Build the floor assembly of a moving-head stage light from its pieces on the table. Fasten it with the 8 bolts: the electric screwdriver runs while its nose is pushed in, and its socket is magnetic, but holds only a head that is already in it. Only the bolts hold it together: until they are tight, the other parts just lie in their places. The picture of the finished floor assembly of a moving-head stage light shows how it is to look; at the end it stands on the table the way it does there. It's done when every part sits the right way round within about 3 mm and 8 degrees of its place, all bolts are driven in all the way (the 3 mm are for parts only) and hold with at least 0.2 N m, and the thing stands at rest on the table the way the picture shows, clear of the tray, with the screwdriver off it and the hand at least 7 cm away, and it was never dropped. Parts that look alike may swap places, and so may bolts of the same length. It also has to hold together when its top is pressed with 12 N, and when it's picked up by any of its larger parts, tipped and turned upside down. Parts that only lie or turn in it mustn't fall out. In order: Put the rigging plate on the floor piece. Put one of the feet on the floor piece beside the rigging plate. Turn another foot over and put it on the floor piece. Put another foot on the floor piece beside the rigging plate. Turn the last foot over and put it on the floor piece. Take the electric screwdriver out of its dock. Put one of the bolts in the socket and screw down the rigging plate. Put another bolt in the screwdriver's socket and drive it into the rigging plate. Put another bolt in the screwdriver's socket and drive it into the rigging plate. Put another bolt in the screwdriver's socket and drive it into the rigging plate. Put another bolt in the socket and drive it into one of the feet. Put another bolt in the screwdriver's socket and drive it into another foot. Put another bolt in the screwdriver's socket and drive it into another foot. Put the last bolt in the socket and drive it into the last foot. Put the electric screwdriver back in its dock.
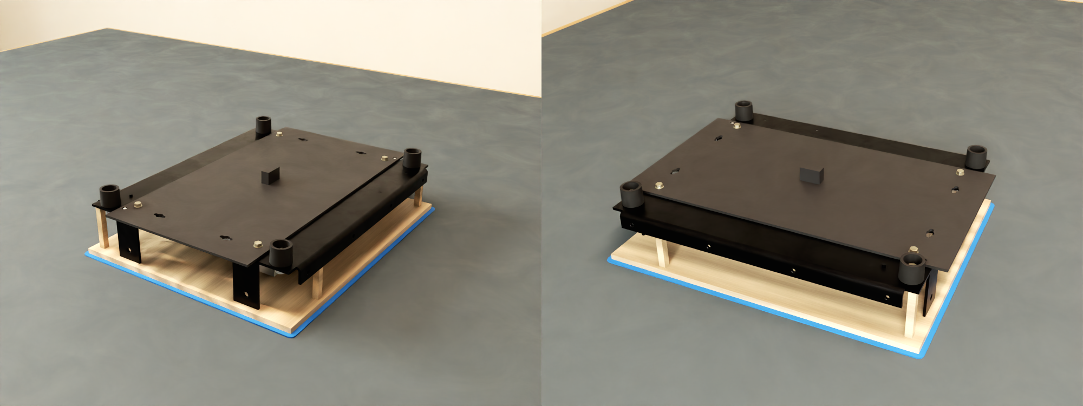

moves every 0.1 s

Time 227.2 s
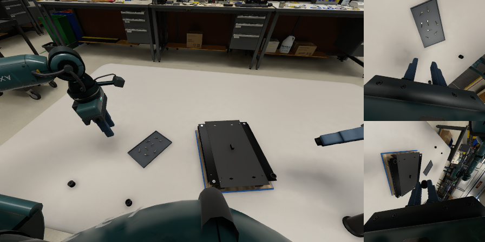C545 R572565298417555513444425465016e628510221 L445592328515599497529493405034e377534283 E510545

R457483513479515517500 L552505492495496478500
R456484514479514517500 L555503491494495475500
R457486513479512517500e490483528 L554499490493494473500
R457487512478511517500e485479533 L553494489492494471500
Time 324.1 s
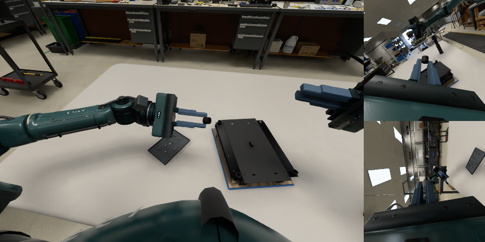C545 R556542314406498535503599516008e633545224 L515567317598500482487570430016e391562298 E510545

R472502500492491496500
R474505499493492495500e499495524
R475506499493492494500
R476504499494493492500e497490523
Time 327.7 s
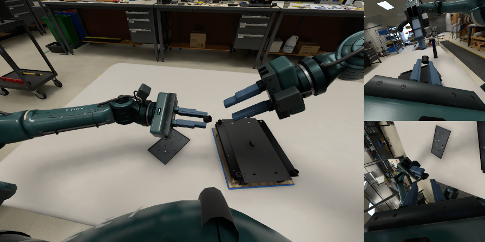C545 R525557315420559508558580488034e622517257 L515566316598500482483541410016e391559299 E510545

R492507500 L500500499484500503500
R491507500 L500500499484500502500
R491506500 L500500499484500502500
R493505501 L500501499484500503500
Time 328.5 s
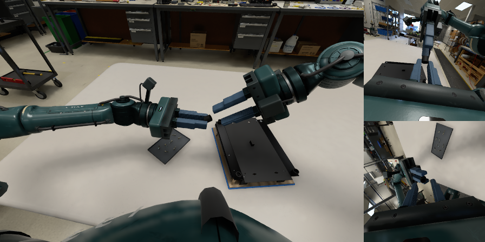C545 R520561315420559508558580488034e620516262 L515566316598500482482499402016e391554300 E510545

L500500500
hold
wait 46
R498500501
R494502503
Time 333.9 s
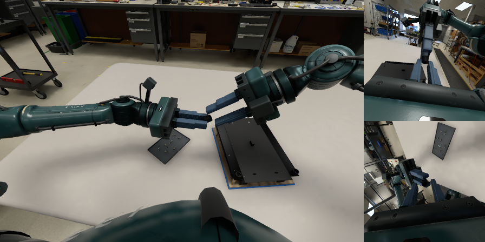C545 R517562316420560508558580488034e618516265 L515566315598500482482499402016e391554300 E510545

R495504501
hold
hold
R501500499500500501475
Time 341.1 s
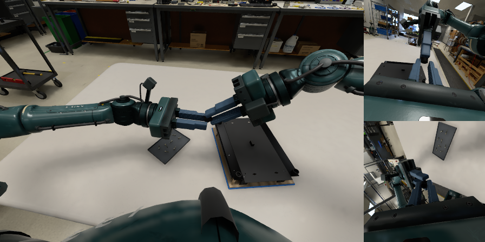C545 R515564317420559509558581488016e617517266 L515566315598500481481499402020e391554300 E510545

hold
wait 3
L499500500
L495500500
R500499500 L489500501
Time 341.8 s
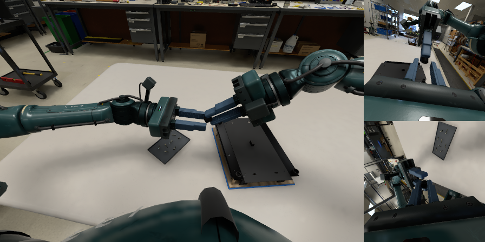C545 R515564316420559508558581488016e617517266 L515566316598500481481499402030e390554300 E510545

R505496500 L486504503500500502500
R512493501500499499500e505496492 L486508506501499505500
R521500508503497496500 L493519511502500510500
R529510516506495492500 L501531516504500516480
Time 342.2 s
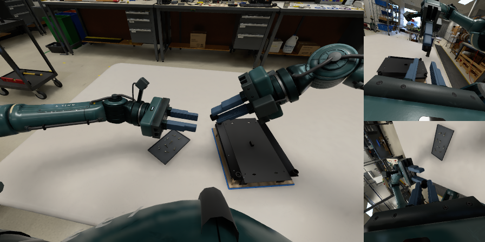C545 R520563318421561508560579491016e619517264 L509571318598508481481499402030e388551298 E510545

R534519524507493488500 L503539519505500521500
R534523528509491486500 L501540519505500523500
R533526529510489484500 L499539518505501524500
R533527528510487483500 L499537516506501525500e528462522
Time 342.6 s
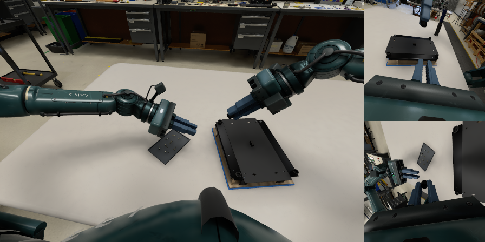C545 R536573329434575506575566510016e617519267 L510588326589541482481500402010e395541306 E510545

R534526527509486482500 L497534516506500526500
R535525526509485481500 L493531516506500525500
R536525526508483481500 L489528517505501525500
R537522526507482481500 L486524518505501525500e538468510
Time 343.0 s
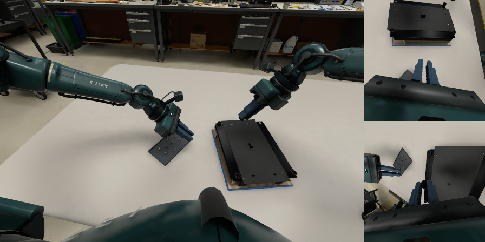C545 R551586341456590504584540536016e611520275 L507605333567573487479501402010e410526314 E510545

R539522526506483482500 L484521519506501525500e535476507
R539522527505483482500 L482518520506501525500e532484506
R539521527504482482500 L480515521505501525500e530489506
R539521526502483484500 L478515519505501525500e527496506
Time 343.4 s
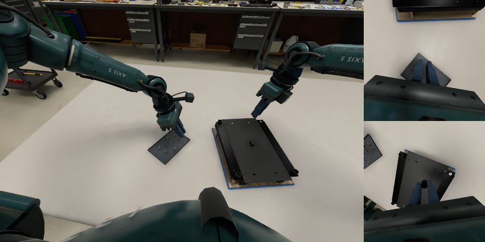C545 R568593353481598501578514561016e604522283 L498611343535593493477501403010e424517317 E510545

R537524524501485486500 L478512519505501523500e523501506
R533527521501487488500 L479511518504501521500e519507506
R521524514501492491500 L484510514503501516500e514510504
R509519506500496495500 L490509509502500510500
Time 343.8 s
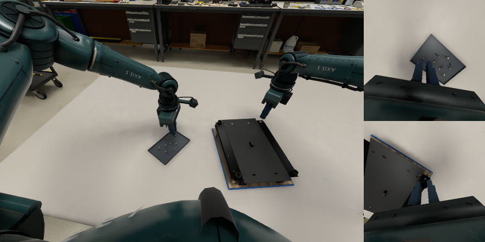C545 R582603361497600500567502574016e596529290 L490616350507600498476500403010e433520319 E510545

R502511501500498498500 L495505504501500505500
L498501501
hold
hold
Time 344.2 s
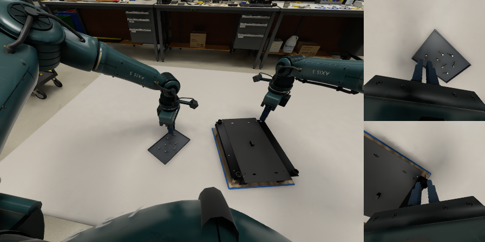C545 R583606362500600500565500576016e595530290 L488617352500600500476500403010e434519320 E510545

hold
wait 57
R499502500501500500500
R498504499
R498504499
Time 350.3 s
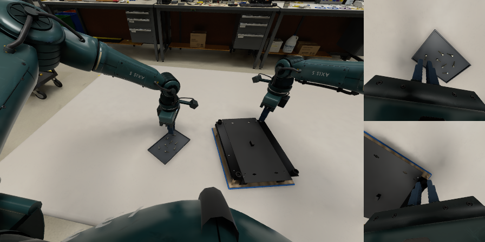C545 R582607361500600501565500576016e596530290 L488617352500600500476500403010e434519320 E510545

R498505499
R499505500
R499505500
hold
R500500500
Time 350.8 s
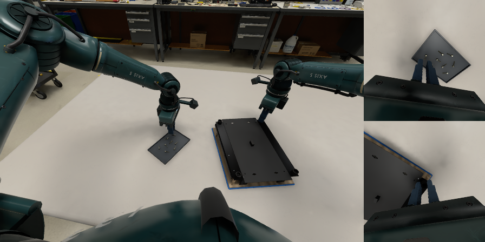C545 R582608361500600501565499576016e596531291 L488617352500600500476500403010e434519320 E510545

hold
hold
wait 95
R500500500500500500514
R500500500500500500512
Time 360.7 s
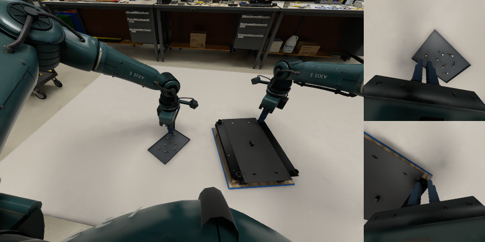C545 R582608361500600501565500576017e596531290 L488617352500600500476500403010e434519320 E510545

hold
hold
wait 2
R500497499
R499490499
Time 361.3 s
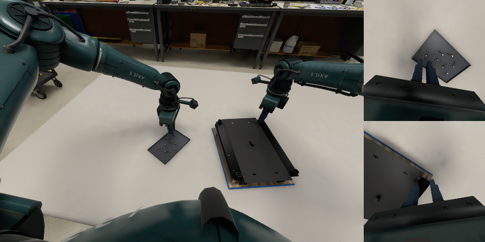C545 R582607361500600500565500576028e596530290 L488617352500600500476500403010e434519320 E510545

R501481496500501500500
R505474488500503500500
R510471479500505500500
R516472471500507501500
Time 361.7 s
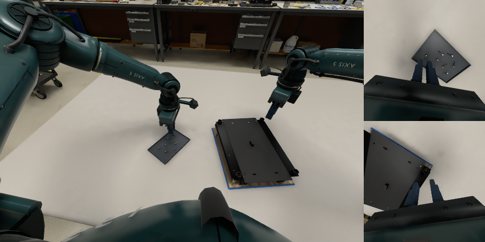C545 R585596354500600501569499572028e602523285 L488617352500600500476500403010e434519320 E510545

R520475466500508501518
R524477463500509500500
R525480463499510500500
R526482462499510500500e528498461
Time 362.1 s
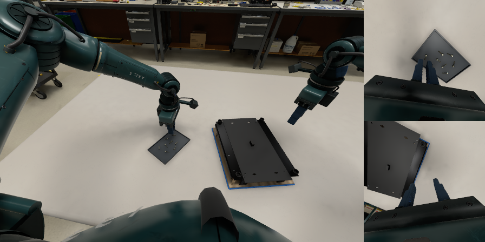C545 R595586338500600501579499562046e615516269 L488617352501600500476500403010e434519320 E510545

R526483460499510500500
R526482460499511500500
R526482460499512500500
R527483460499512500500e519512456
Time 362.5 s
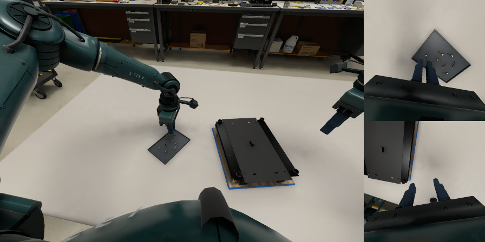C545 R607578320500600502588500547046e626517250 L488617352501600500476500403010e434519320 E510545

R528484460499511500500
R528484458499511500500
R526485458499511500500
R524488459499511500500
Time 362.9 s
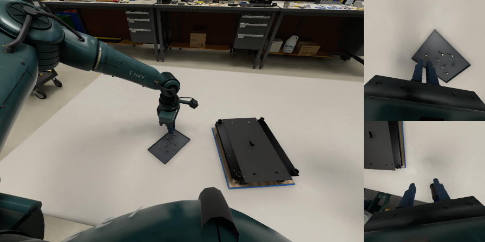C545 R618571302500600502595500532046e632525230 L488616352500600500476500403010e434519320 E510545

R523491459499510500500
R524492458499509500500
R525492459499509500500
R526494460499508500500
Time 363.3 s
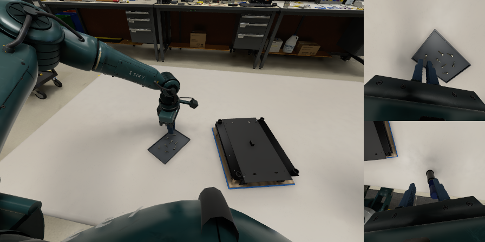C545 R628567284499600502598500518046e632537214 L488616352500600500476500403010e434519320 E510545

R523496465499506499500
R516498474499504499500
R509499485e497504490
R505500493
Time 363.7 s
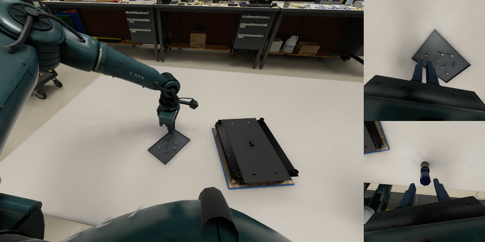C545 R634568274500600502599500513046e630546206 L488617351500600500476500403010e434520320 E510545

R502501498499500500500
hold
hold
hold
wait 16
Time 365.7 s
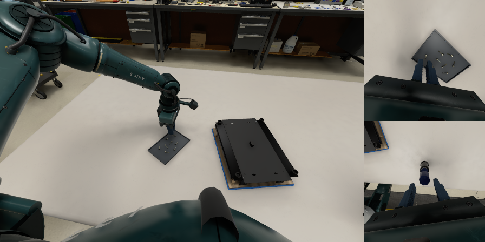C545 R635568274500600501599500513046e630546206 L488618351500600500476500403010e435520320 E510545

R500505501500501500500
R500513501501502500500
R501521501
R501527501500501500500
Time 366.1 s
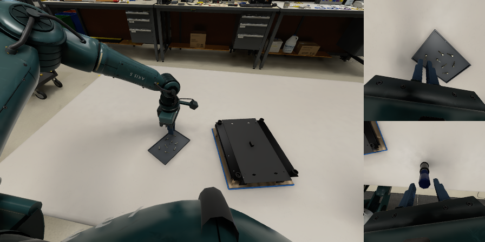C545 R635574274500600501599500512046e630547204 L488618351500600500476500403010e435520320 E510545

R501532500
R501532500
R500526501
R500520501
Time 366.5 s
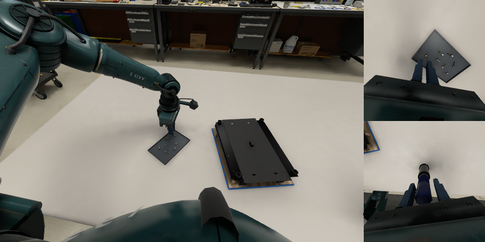C545 R635586274500600501599500511046e629549201 L488618351500600500476500403010e435520320 E510545

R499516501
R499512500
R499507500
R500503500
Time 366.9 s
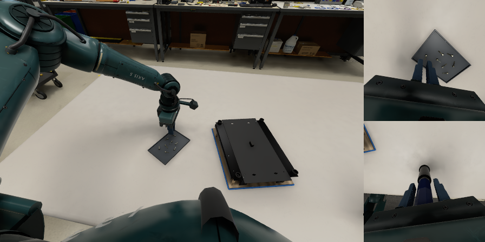C545 R635592274500600501599500511046e628549200 L488618351500600500476500403010e435520320 E510545

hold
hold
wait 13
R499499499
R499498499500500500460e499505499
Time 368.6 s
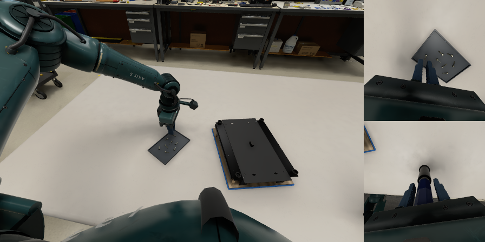C545 R635592274500600501599500511046e628549200 L488618351500600500476500403010e435520320 E510545

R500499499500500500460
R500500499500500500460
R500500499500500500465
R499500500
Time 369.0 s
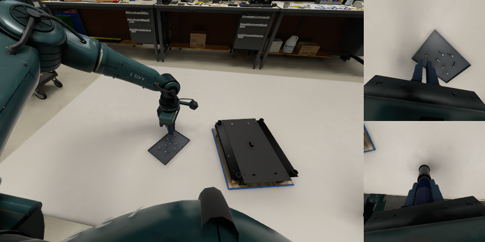C545 R635592274500600501599500511029e628551199 L488618351500600500476500403010e435520320 E510545

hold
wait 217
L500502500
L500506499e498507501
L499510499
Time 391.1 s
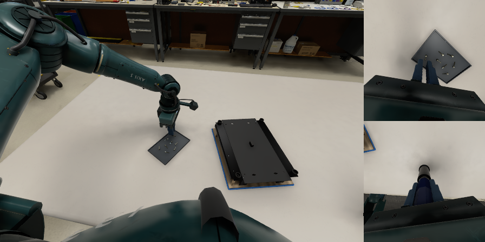C545 R635592274500600501599499511029e628551200 L488619351500600500476500403010e434521320 E510545

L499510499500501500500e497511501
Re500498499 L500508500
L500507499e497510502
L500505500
